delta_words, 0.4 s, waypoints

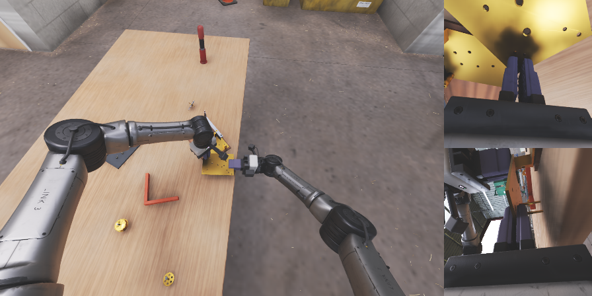R 40 672 308, -100 0 3, 0 100 1, 3. L -73 655 350, 0 100 -1, -74 -1 -67, 6. Base. Head 8 60. Camera 711, 0 87 50, 100 0 0

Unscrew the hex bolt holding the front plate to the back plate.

R right 0 tipaway 0 close 3 L away 1 ccw 39 open 6 B500500500
